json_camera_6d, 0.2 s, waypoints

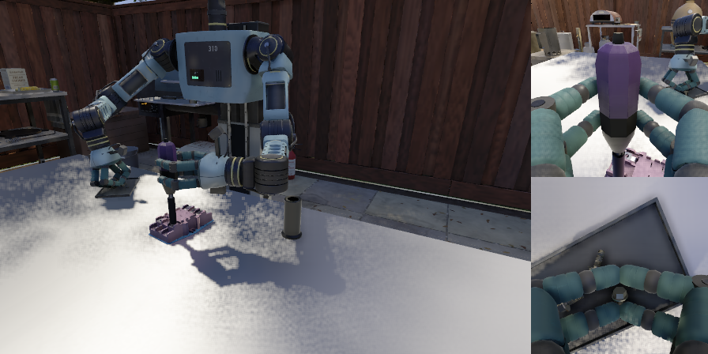R -462 38 976, 24 94 25, -29 32 -90, 0, tips 19 -6 109, 19 6 109, -19 7 108, -19 -6 108. L -204 -19 662, -98 -6 20, 21 -32 92, 27, tips 19 20 130, 19 -23 131, -19 -23 130, -19 21 130. Base. Camera 375, 1 -94 -34
{"right": {"position": [-0.462, 0.038, 0.976], "rotation": [0.924, -0.145, -0.353, -0.294, 0.322, -0.900], "gripper": 0.000, "thumb": [0.019, -0.006, 0.109], "index": [0.019, 0.006, 0.109], "middle": [-0.019, 0.007, 0.108], "ring": [-0.019, -0.006, 0.108]}, "left": {"position": [-0.204, -0.019, 0.662], "rotation": [-0.012, -0.946, -0.324, 0.208, -0.319, 0.925], "gripper": 0.027, "thumb": [0.019, 0.020, 0.130], "index": [0.019, -0.023, 0.131], "middle": [-0.019, -0.023, 0.130], "ring": [-0.019, 0.021, 0.130]}, "base": [0.000, 0.000, 0.000]}

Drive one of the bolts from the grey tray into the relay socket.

{"right": {"position": [-0.461, 0.039, 0.976], "rotation": [0.924, -0.146, -0.354, -0.294, 0.322, -0.900], "gripper": 0.000, "thumb": [0.019, -0.003, 0.107], "index": [0.019, 0.003, 0.106], "middle": [-0.019, 0.004, 0.107], "ring": [-0.019, -0.003, 0.107]}, "left": {"position": [-0.204, -0.016, 0.663], "rotation": [-0.017, -0.944, -0.328, 0.210, -0.324, 0.922], "gripper": 0.012, "thumb": [0.018, -0.004, 0.120], "index": [0.018, 0.015, 0.111], "middle": [-0.020, 0.016, 0.108], "ring": [-0.020, -0.018, 0.108]}, "base": [0.000, 0.000, 0.000]}
